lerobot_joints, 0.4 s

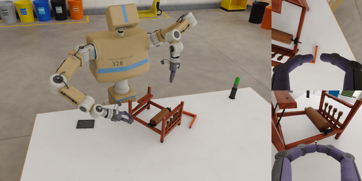R joints 77 49 -103 93 -12 26 144, 456 -117 120, 18 88 -44, 98 -14 12, 0, tips 0 -8 129, 0 5 130. L joints 136 27 -118 113 -69 33 127, 360 220 247, 0 0 -100, -70 71 0, 13, tips 0 15 131, 0 -14 130. Torso joints 456. Base. Camera 1350 -554 1006, -74 37 -56, 45 89 1
{"right_j1.pos": 76.9, "right_j2.pos": 49.0, "right_j3.pos": -102.7, "right_j4.pos": 92.9, "right_j5.pos": -12.2, "right_j6.pos": 25.5, "right_j7.pos": 144.4, "right_grip.pos": 0, "right_thumb_x.pos": 0.0, "right_thumb_y.pos": -7.9, "right_thumb_z.pos": 129.1, "right_index_x.pos": 0.0, "right_index_y.pos": 4.9, "right_index_z.pos": 129.7, "left_j1.pos": 135.9, "left_j2.pos": 27.3, "left_j3.pos": -118.3, "left_j4.pos": 113.4, "left_j5.pos": -68.9, "left_j6.pos": 32.7, "left_j7.pos": 127.0, "left_grip.pos": 10, "left_thumb_x.pos": 0.0, "left_thumb_y.pos": 15.1, "left_thumb_z.pos": 130.5, "left_index_x.pos": 0.0, "left_index_y.pos": -14.3, "left_index_z.pos": 130.3, "t1.pos": 456.0, "forward.pos": 0.0, "left.pos": 0.0, "turn_left.pos": 0.0}

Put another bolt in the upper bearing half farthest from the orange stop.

{"right_j1.pos": 63.6, "right_j2.pos": 33.5, "right_j3.pos": -92.3, "right_j4.pos": 69.6, "right_j5.pos": 0.6, "right_j6.pos": 39.4, "right_j7.pos": 149.2, "right_grip.pos": 0, "right_thumb_x.pos": 0.0, "right_thumb_y.pos": -4.1, "right_thumb_z.pos": 126.8, "right_index_x.pos": 0.0, "right_index_y.pos": -1.4, "right_index_z.pos": 125.4, "left_j1.pos": 136.0, "left_j2.pos": 27.3, "left_j3.pos": -118.3, "left_j4.pos": 113.4, "left_j5.pos": -68.9, "left_j6.pos": 32.7, "left_j7.pos": 127.0, "left_grip.pos": 10, "left_thumb_x.pos": 0.0, "left_thumb_y.pos": 15.1, "left_thumb_z.pos": 130.6, "left_index_x.pos": 0.0, "left_index_y.pos": -14.4, "left_index_z.pos": 130.2, "t1.pos": 455.9, "forward.pos": 0.0, "left.pos": 0.0, "turn_left.pos": 0.0}
